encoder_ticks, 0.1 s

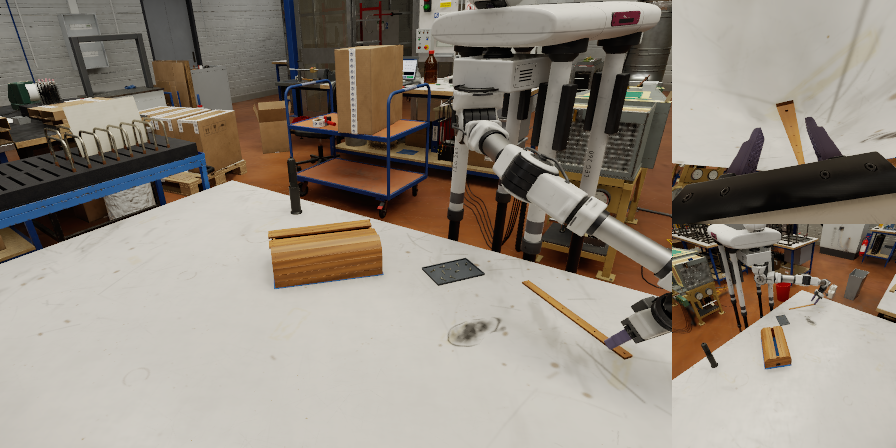R joints -54 87 -115 51 -62 97 26, 356 534 29, -13 -50 -86, 97 -25 0, 58. Torso joints 662. Base. Camera 1220 817 661, -47 -77 -42, -84 54 -5
1434,3033,739,2624,1338,3146,2339,58,662,0,0,2048

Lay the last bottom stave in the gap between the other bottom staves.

1442,3037,737,2642,1336,3139,2349,34,662,0,0,2048
